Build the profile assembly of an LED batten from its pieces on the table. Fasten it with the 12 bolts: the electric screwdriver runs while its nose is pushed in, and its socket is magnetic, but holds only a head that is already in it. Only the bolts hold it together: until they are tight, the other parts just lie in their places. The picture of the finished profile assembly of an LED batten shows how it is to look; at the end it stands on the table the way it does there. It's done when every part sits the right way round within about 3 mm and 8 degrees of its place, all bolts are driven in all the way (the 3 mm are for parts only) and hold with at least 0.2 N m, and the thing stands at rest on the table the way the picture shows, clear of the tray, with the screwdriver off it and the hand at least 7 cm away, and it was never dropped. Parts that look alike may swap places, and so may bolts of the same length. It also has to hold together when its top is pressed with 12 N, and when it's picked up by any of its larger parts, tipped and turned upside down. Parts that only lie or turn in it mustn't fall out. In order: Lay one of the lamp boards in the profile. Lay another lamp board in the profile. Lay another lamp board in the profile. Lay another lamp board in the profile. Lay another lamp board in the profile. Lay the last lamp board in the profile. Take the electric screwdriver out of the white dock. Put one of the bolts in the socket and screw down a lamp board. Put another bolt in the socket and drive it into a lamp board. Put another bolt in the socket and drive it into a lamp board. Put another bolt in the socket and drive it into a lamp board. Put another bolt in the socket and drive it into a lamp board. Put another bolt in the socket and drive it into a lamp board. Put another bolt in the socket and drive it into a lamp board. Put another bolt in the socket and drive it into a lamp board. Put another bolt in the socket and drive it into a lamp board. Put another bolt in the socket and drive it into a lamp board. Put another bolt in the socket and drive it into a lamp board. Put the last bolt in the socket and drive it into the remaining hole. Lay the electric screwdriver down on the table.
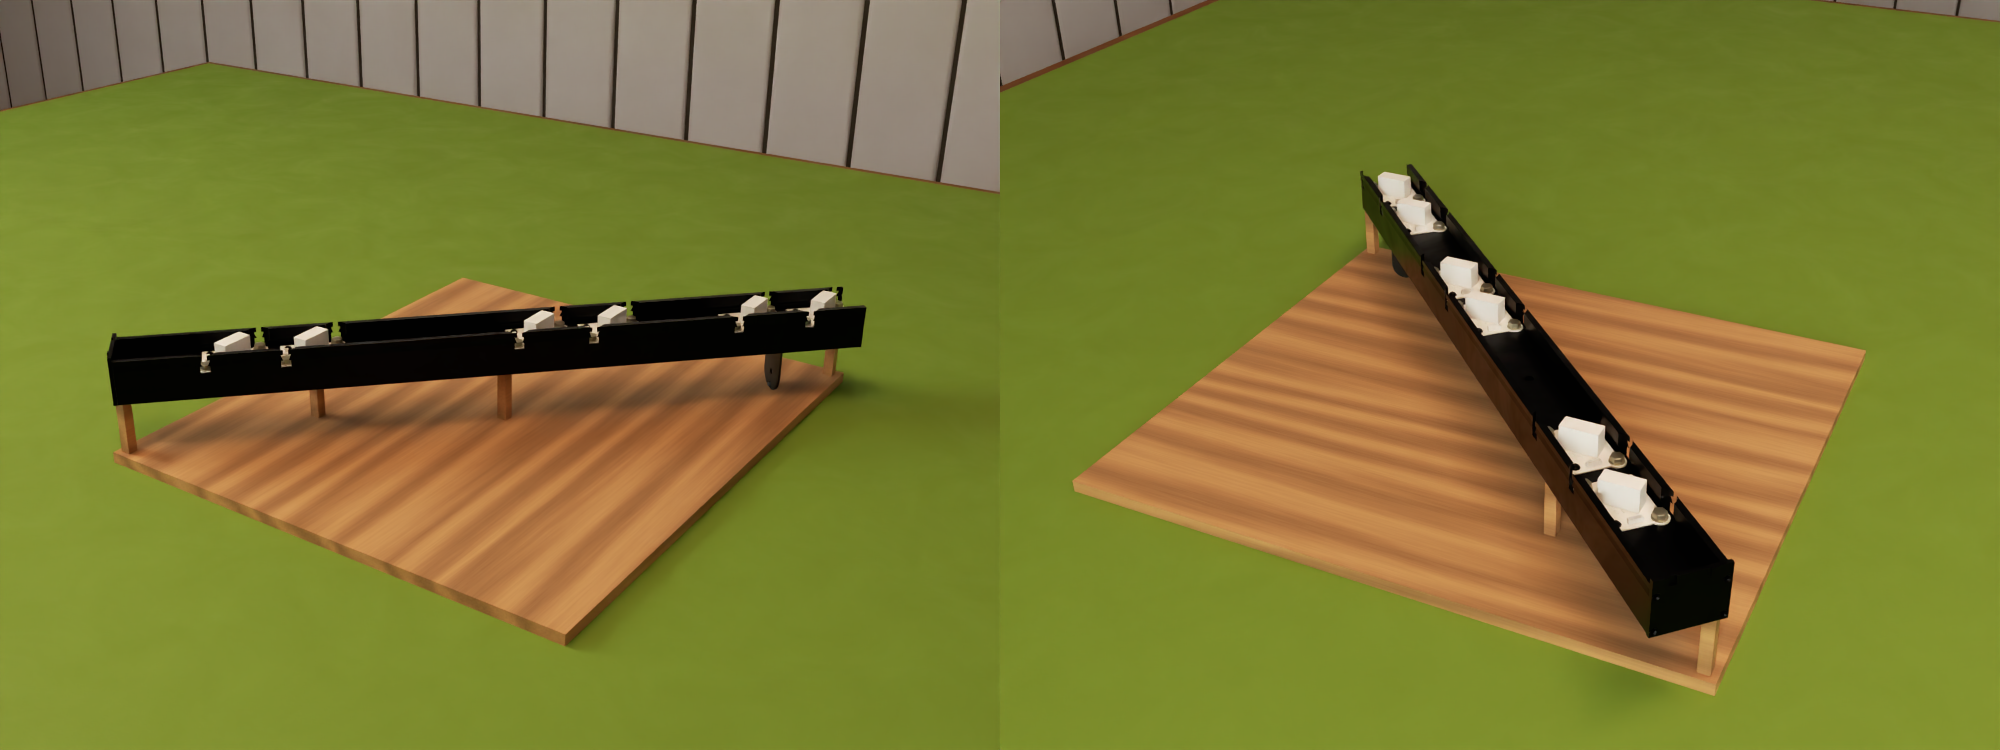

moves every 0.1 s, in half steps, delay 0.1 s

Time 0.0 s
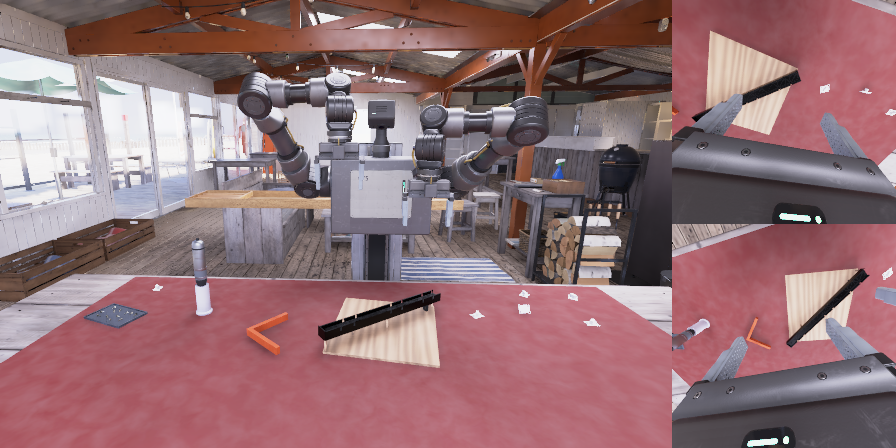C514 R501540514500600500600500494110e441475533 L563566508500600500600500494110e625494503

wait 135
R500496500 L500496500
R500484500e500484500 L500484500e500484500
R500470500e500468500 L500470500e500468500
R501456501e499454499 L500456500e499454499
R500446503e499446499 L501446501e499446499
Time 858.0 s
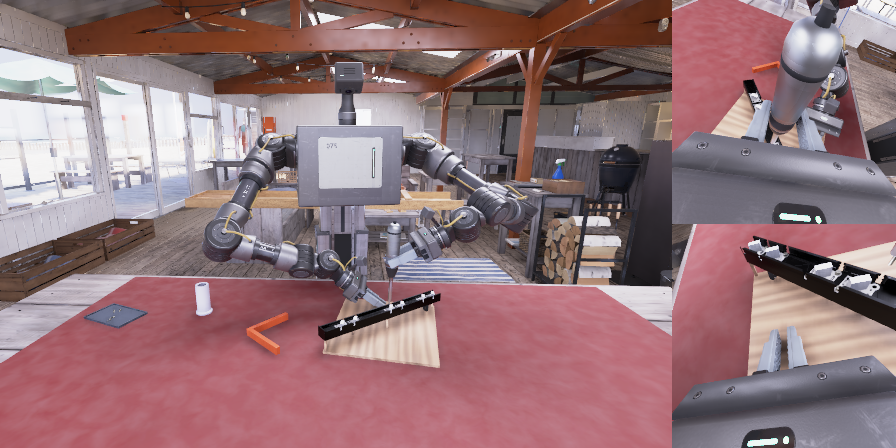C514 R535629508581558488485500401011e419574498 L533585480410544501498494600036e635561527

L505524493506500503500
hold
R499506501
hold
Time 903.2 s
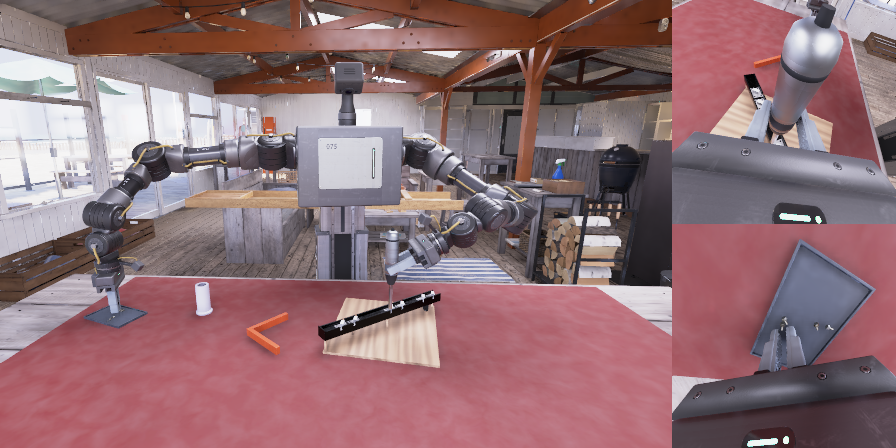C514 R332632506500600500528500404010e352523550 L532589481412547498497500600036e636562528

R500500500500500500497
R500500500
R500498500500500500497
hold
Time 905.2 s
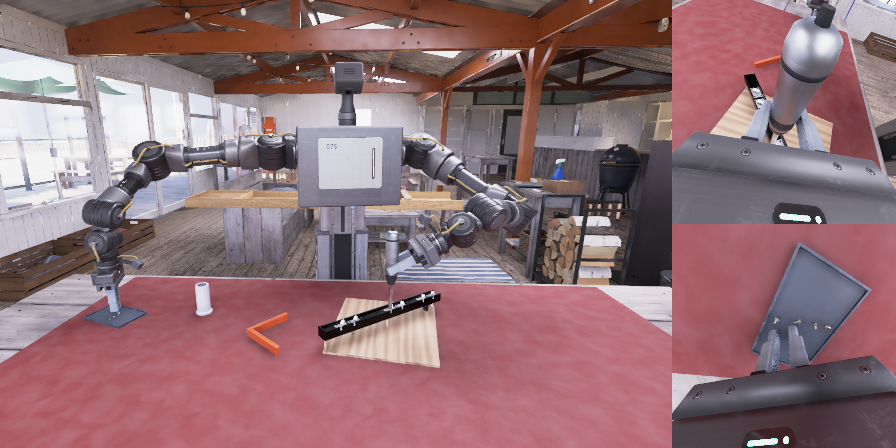C514 R332629506501600500531500405014e351522551 L532589481412547498497500600036e636562528

R500492497500462500500
R500494494500460500500
R500492497500460500500
R500492497500460500500
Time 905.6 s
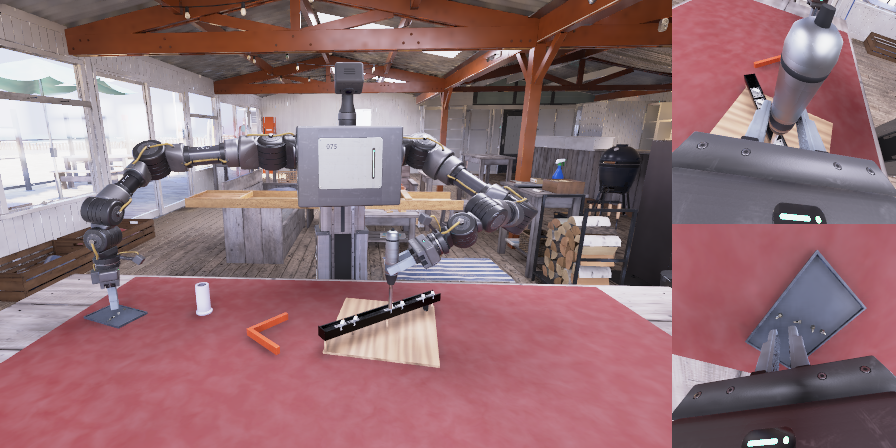C514 R332628505500600500556500417014e351522551 L532589481412547498497500600036e636562528

R500492497500460500500
R500494497500460500497
R500494497500460500509
R500494497500462500500
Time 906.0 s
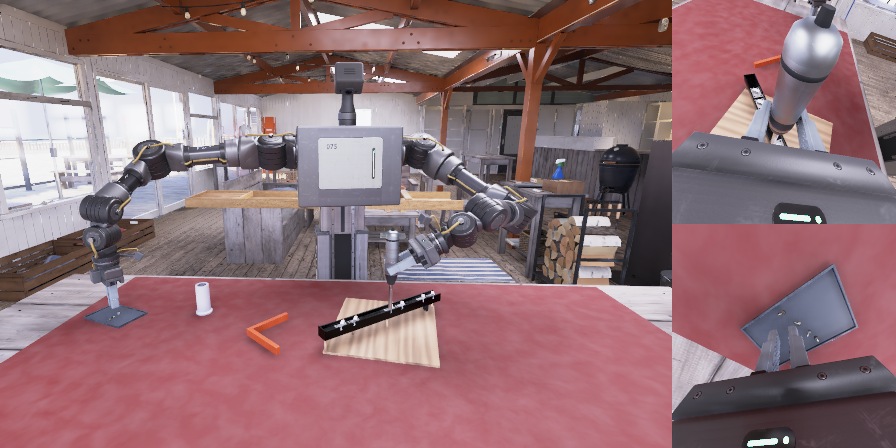C514 R332627504500600500576500436011e351521551 L532589481412547498497500600036e636562528

R500494497500474500497
R500496500500490500497
hold
R500500500500500500497
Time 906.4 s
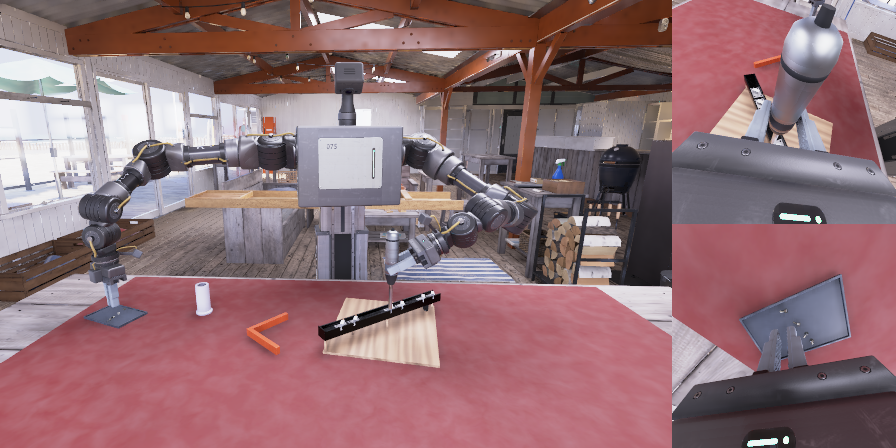C514 R332626504500600501583500445006e351521551 L532589481412547498497500600036e636562528

R500500500
hold
R500500500500500500503
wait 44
R500498503499490501500
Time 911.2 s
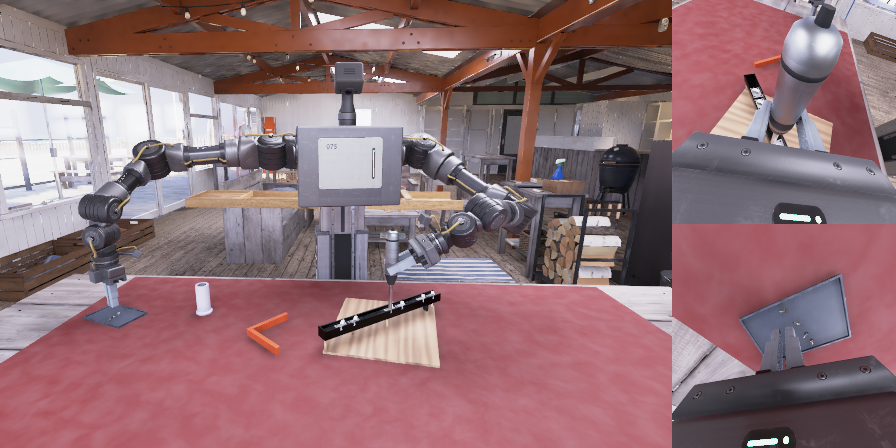C514 R332626504500600501583500445006e351521551 L532589481412547498497500600036e636562528

R500498503499476501500
R501498504500460500500
R501498501500446500500
R501498501500438500500
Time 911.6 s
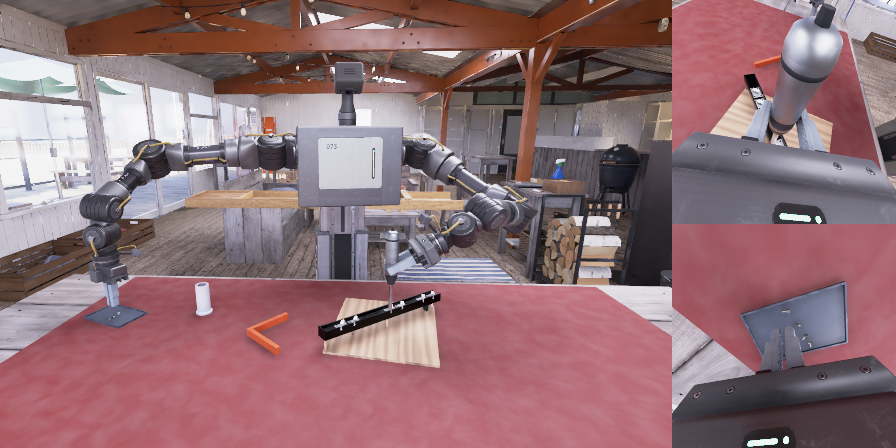C514 R332626504500600500593500462006e351521551 L532589481412547498497500600036e636562528

R501498504500434500500
R503498506500430500500
R501496504500432500500
R500496503500432500500
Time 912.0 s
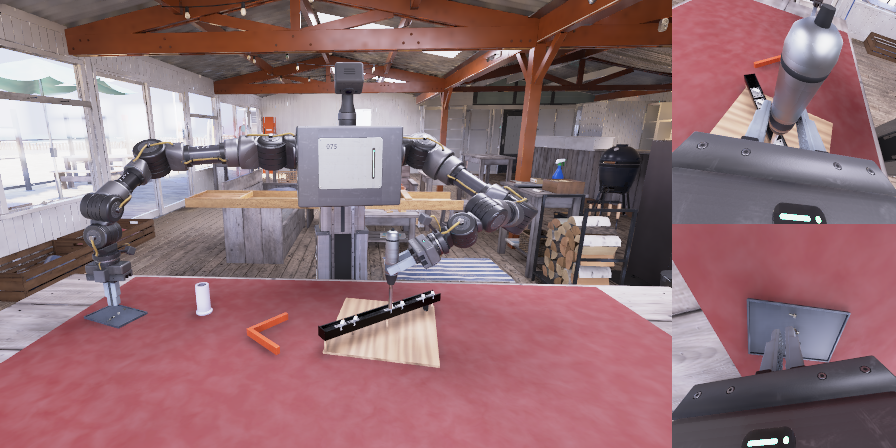C514 R332625505500600500600500508006e351521552 L532589481412547498497500600036e636562528

R500496503500432500500
R501498504500432500500
R501496504500430500500
R501496504500432500500
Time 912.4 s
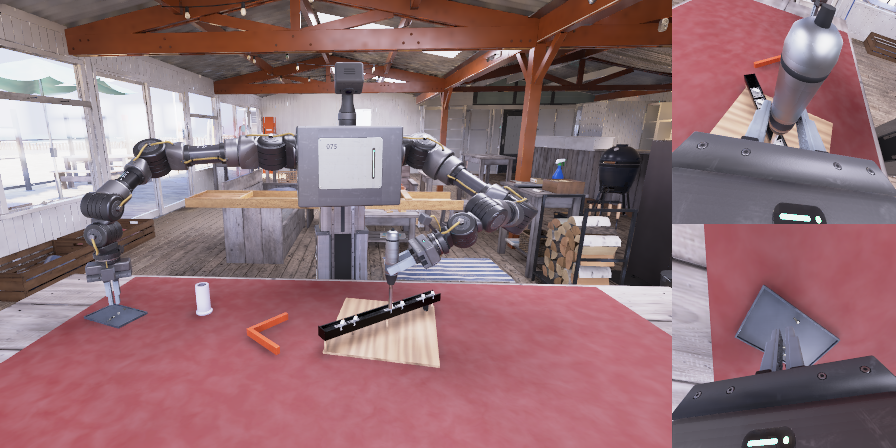C514 R332625506500600500582500558006e351520553 L532589481412547498497500600036e636562528

R501496504500432500500
R503498503500432500500
R501498501500432500500
R501498501500430500500
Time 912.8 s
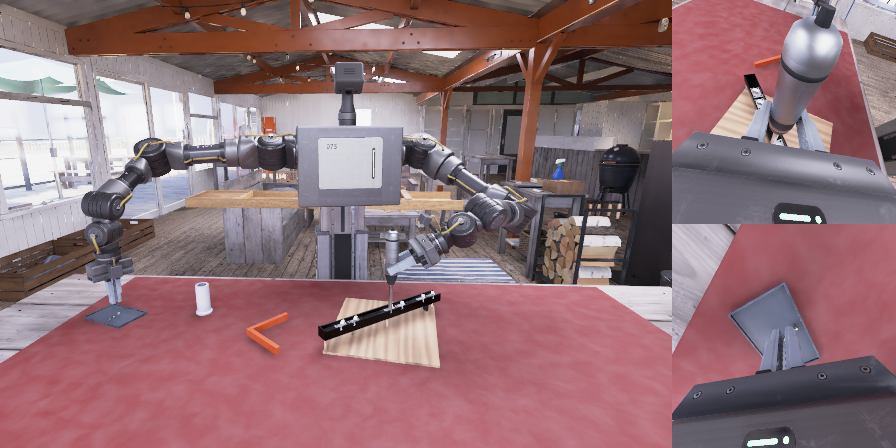C514 R333624506500600500552500586006e351520554 L532589481412547498497500600036e636562528

R500496503500432500500
R501496504500432500500
R501498504500432500500
R503498503500430500500
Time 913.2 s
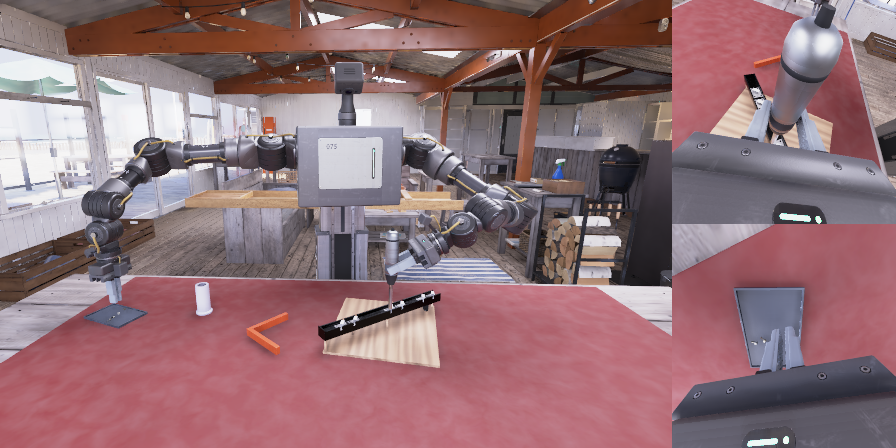C514 R333624507500600500507500600006e351519554 L532589481412547498497500600036e636562528

R501498501500430500500
R500496503500432500500
R501496504500432500500
R501496504500432500500
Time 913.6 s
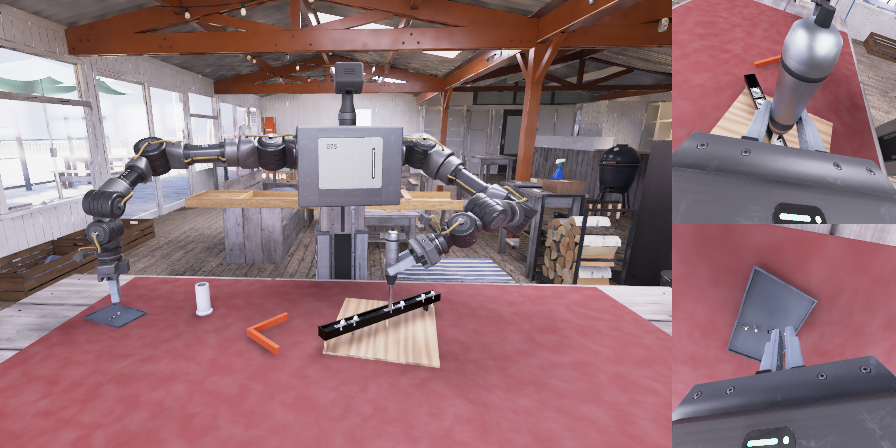C514 R333623507500600500460500592006e351519555 L532589481412547498497500600036e636562528

R501498504500432500500
R500498503500430500500
R500498503500430500500
R500498503500432500500
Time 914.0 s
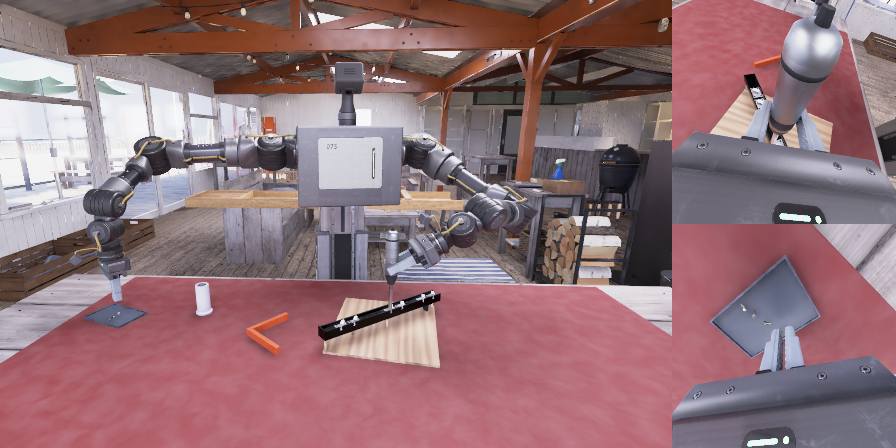C514 R333623508500600500422500562006e351518555 L532589481412547498497500600036e636562528

R503498503500432500500
R503498503499432499500
R501498501499432499500e498504507
R500498503500432500500
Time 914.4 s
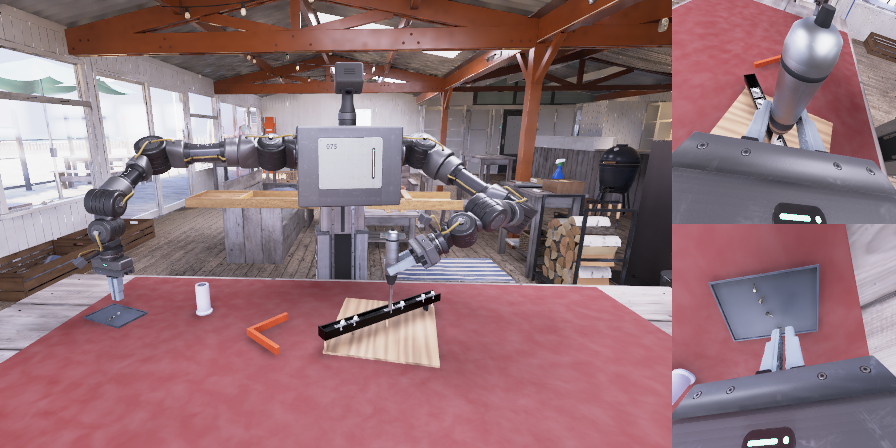C514 R333623508500600500402500520006e350518556 L532589481412547498497500600036e636562528

R500498503500432500500
R501498501500432500500
R501500504500432500500
R503500503500430500500
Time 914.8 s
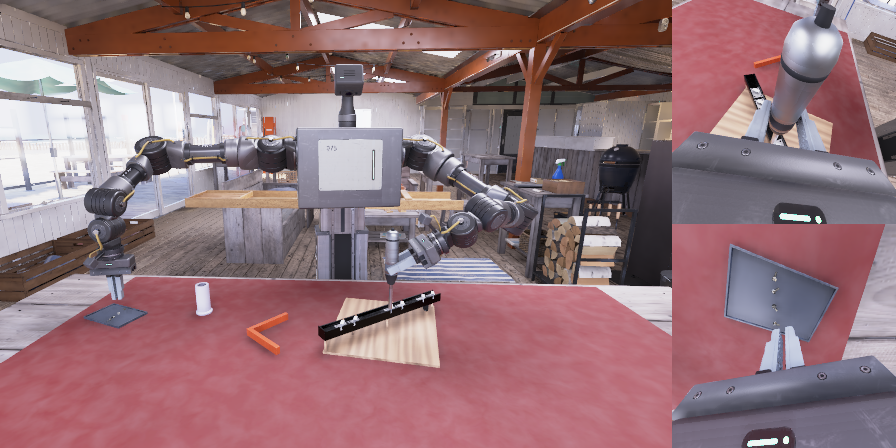C514 R333623508500600500404500473006e350518557 L532589481412547498497500600036e636563527

R500498503500432500500
R501498501500432500500
R500498503500432500500
R500500503500436500500
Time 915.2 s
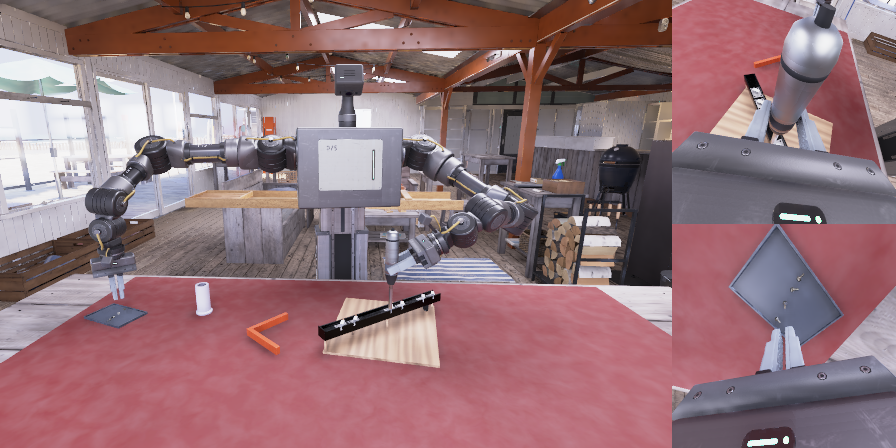C514 R334622509500600500427500432006e350518557 L532589481412547498497500600036e636563527

R500502503500444500500
R503512503500464500500
R503524506500484500500
R501522504500496500500
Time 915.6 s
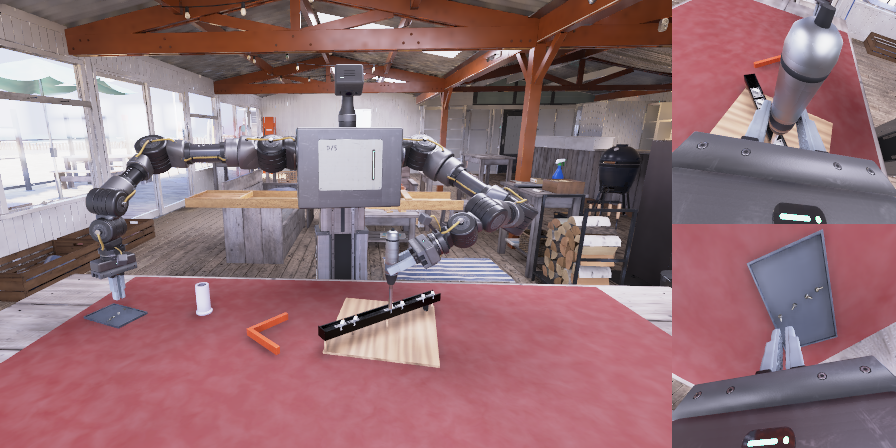C514 R334624509500600500453500412006e350518556 L532589481412547498497500600036e636563527

R500510503
hold
hold
hold
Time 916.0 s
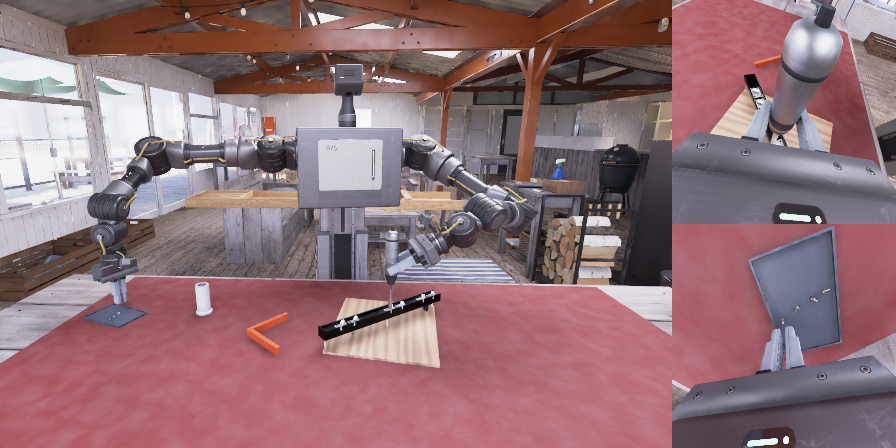C514 R334626510500600500454500411006e350519556 L532589481412547498497500600036e636563527

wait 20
R500500500500500500504
R501502499500502500500
R506506497500504500500
R506506497500504500500
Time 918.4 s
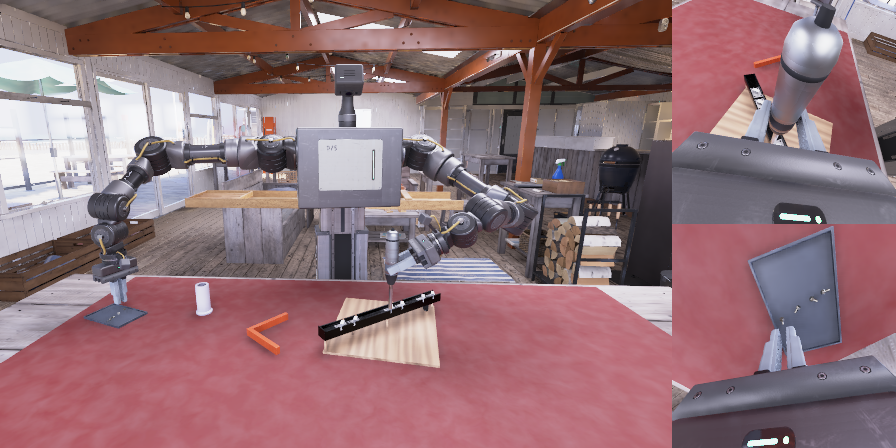C514 R334627509500600500452500412010e350519556 L532589481412547498497500600036e636563527

R506506497500506500500
R504506499500506500500
R506506500500504500500
R503508500
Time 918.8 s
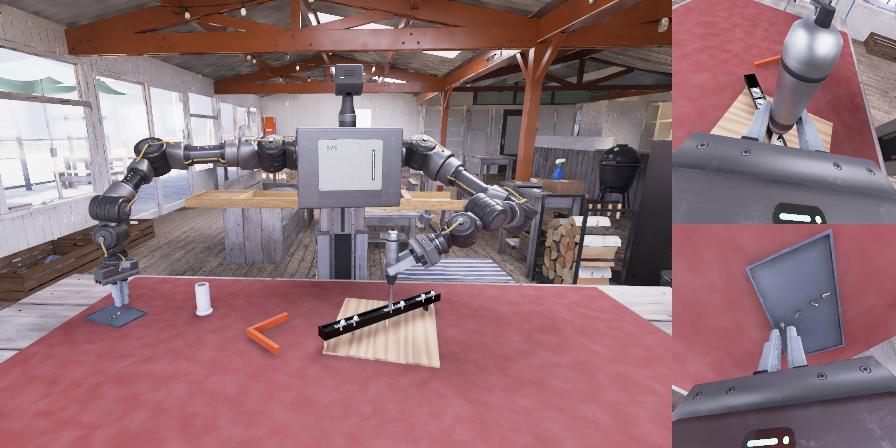C514 R335628509500600500449500414010e351520555 L532589481412547498497500600036e636563527

R500508500
R500508500
R500508500
R501506501
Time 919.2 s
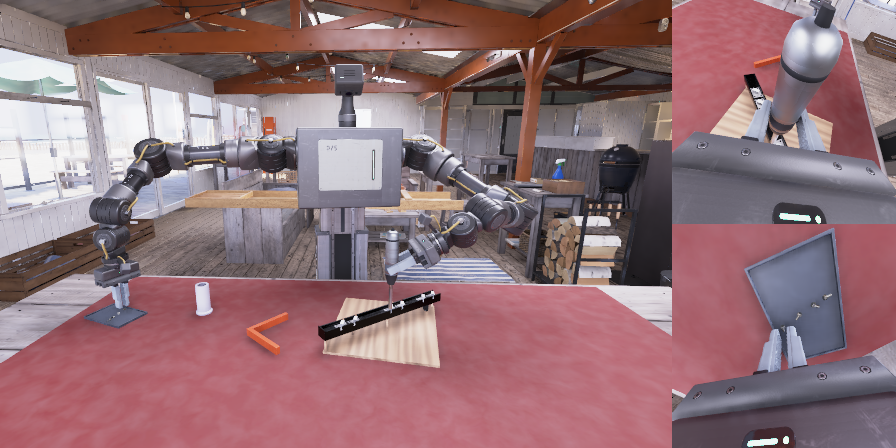C514 R335630509500600500449500414010e351521554 L532589481412547498497500600036e636563527

R501506501
R500506500
R500506500
hold
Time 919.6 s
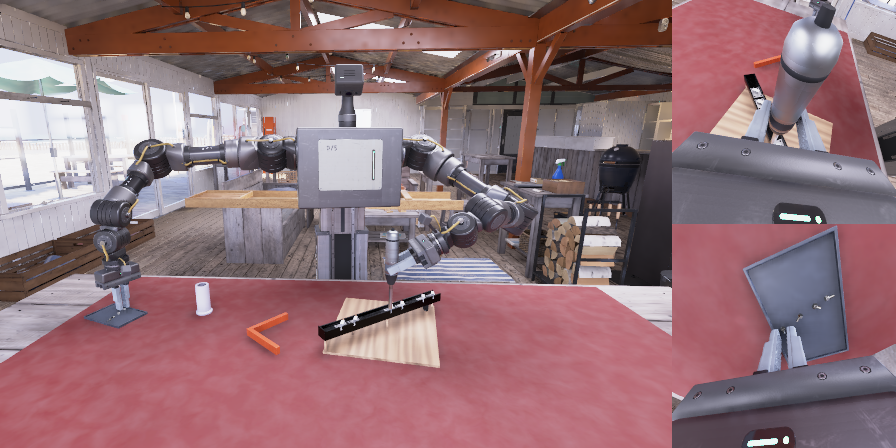C514 R335631509500600500449500414010e351521554 L532589481412547498497500600036e636563527

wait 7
R500500500500500500497
hold
R500500500
hold
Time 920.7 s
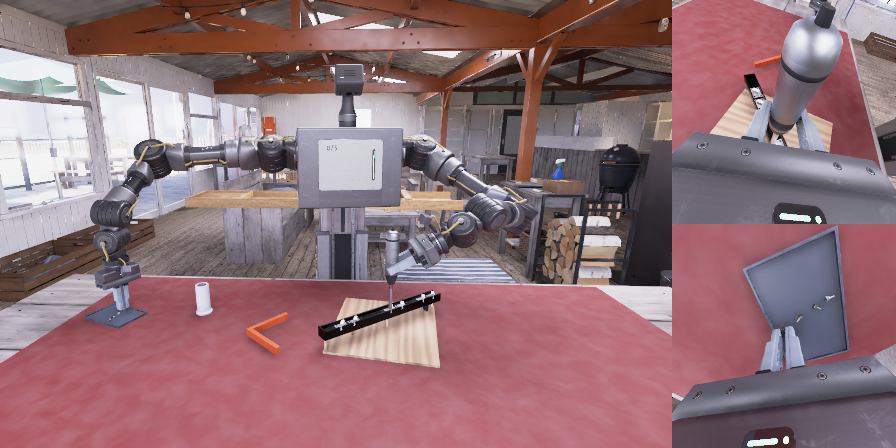C514 R335631509500600500449500414006e351521554 L532589481412547498497500600036e636563527

hold
hold
R500500500500500500496
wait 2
R500500500500500500509
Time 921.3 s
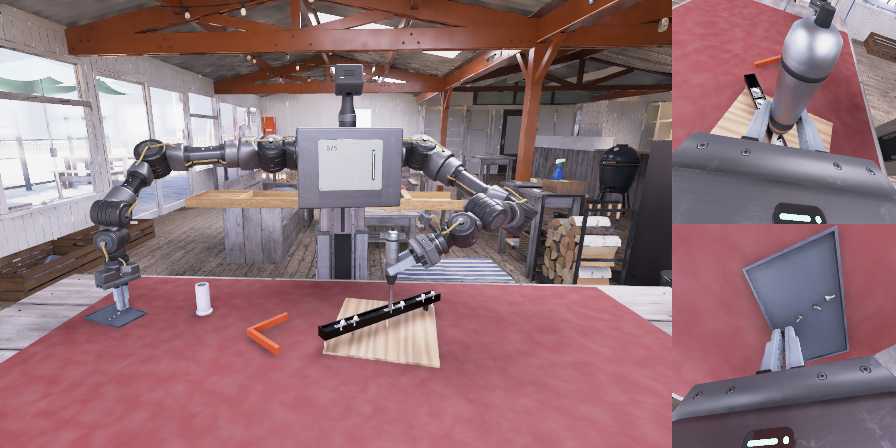C514 R335631509500600500449500414006e351521554 L532589481412547498497500600036e636563527

hold
hold
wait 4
R499498501
hold
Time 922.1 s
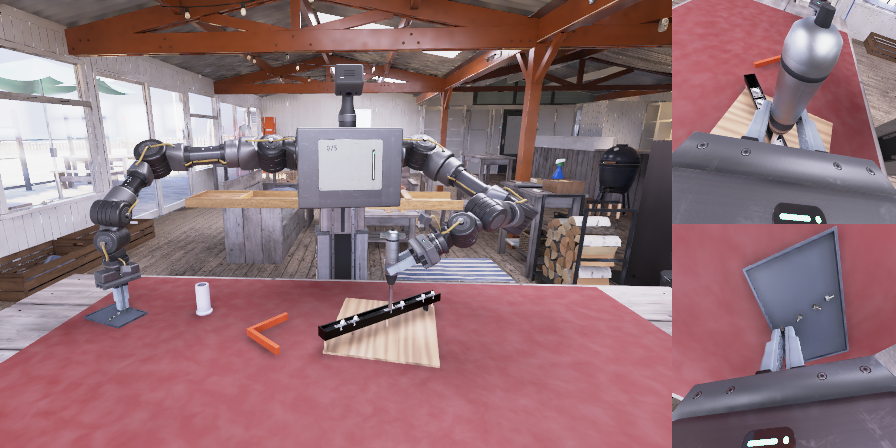C514 R335631509500600500449500414006e351521554 L532589481412547498497500600036e636563527

R497496497
R496500490500502500497
R495500486
R500500500500500500500
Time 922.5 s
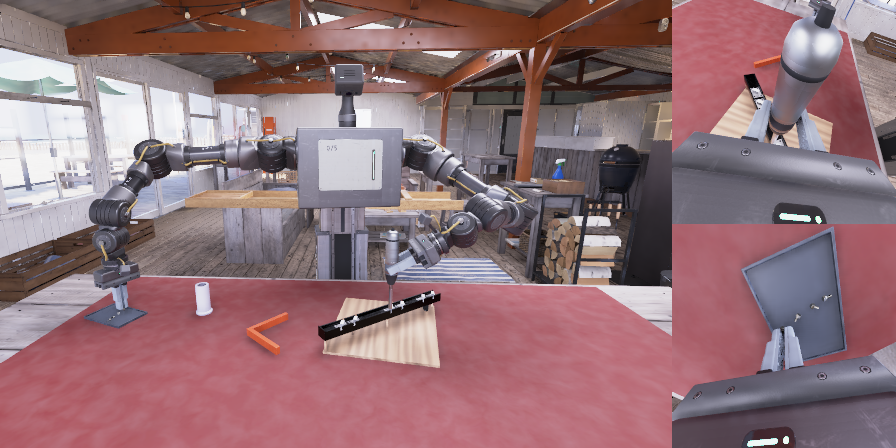C514 R335630508500600500449500414000e351522553 L532589481412547498497500600036e636563527

hold
hold
hold
hold
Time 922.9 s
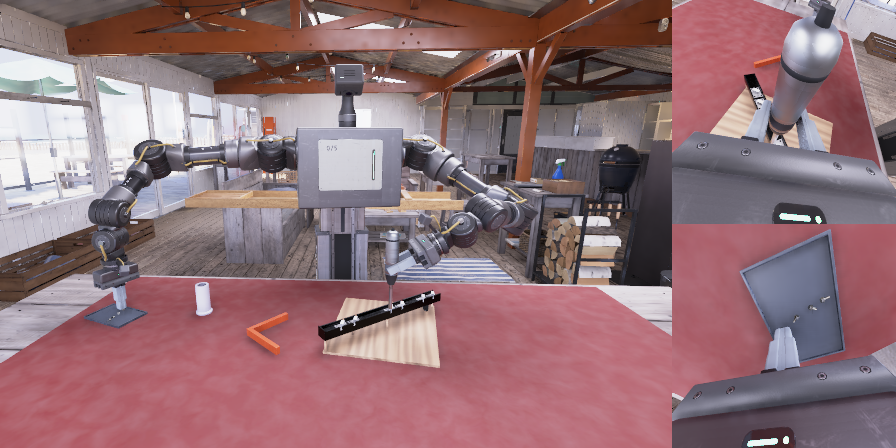C514 R335630508500600500449500414000e351521553 L532589481412547498497500600036e636563527

hold
hold
hold
hold
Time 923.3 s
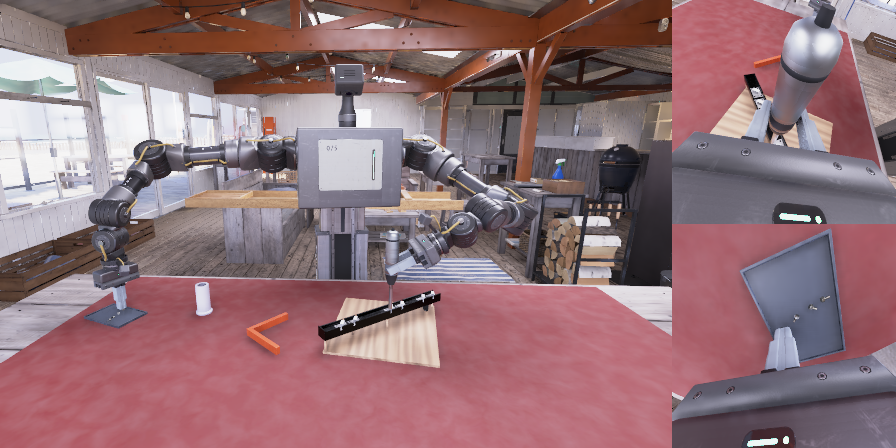C514 R335630508500600500449500414000e351521553 L532589481412547498497500600036e636563527

hold
hold
hold
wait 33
R500498500500504500508
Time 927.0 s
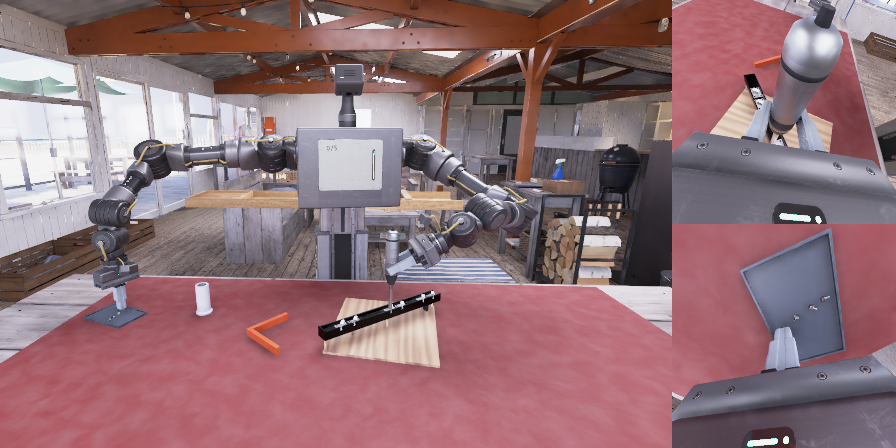C514 R335630508500600500449500414000e351521553 L532589481412547498497500600036e636563527

R500494500500514500500
R499486496500526500500
R499478493500540500500
R499474490500550500500
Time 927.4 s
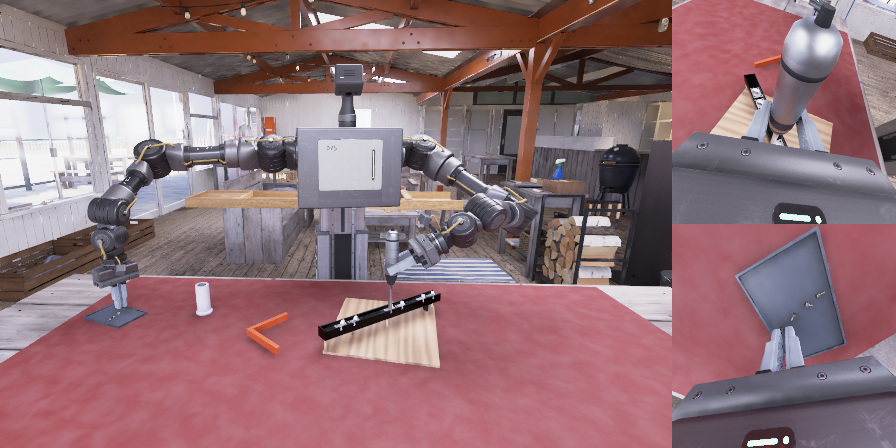C514 R335628507500600500436500424006e351521554 L532589481412547498497500600036e636563527

R501472489500556500500
R501476489500556500500
R500484492500550500500
R500496494500538500500
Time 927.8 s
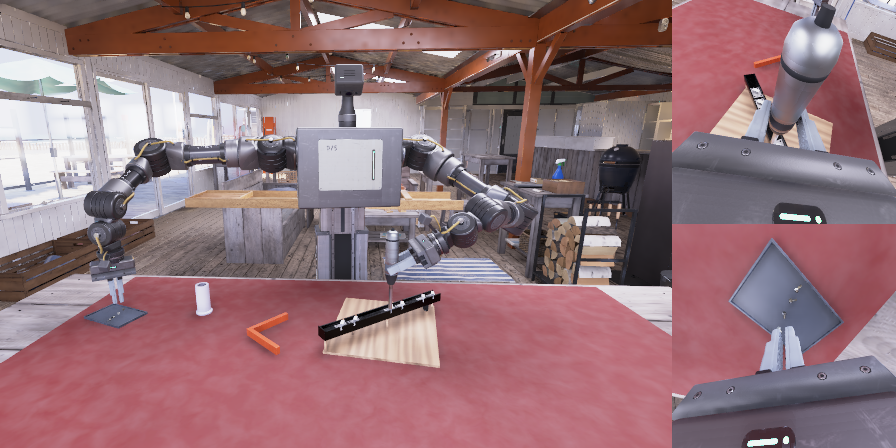C514 R335623505500600500412500452006e351520554 L532589481412547498497500600036e636563527

R500512497500520500500
R500520497
R500516500
hold
